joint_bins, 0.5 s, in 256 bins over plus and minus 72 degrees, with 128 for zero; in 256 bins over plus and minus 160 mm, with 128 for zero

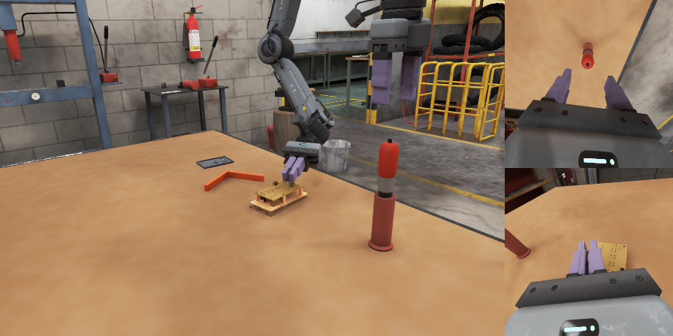R joints 18 13 -115 63 64 -13 -131, 328 42 83, 81 51 -29, 53 -85 0, 8. L joints 79 70 -103 135 -75 -19 -115, 288 300 303, 0 0 -100, -100 -3 0, 62. Torso joints 616. Base. Camera 819 714 400, -47 -82 -33, -86 51 -4

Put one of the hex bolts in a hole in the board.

127 123 131 116 124 132 135 0 128 128 128 128 128 128 128 169 128 128 128 128
